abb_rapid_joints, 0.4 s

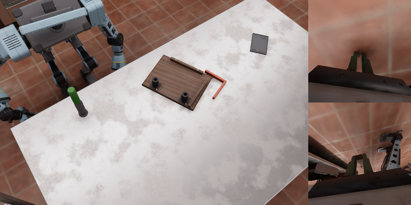R joints 8 45 13 103 -97 73 -101, 302 -391 316, 0 58 -81, -100 0 0, 19. L joints 46 23 -53 52 -156 36 9, 295 283 20, 0 0 -100, -44 -90 0, 14. Torso joints 85. Base. Camera 1417 -178 1961, -39 28 -88, 57 82 1
T_ROB_R: MoveAbsJ [7.6,45.4,12.7,103.2,-96.6,73.4,-101.4], vmax, fine, tool0;
T_ROB_R: g_MoveTo 18.6;
T_ROB_L: MoveAbsJ [46.2,23.4,-52.8,52.2,-155.7,35.7,8.8], vmax, fine, tool0;
T_ROB_L: g_MoveTo 13.8;
Set_torso [84.6];
Set_base [0.0,0.0,0.0];

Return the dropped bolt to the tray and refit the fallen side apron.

T_ROB_R: MoveAbsJ [7.6,45.4,12.7,103.1,-96.6,73.4,-101.4], vmax, fine, tool0;
T_ROB_R: g_MoveTo 0.0;
T_ROB_L: MoveAbsJ [46.5,22.8,-52.9,50.8,-155.5,35.0,8.4], vmax, fine, tool0;
Set_base [0.0,0.1,0.0];
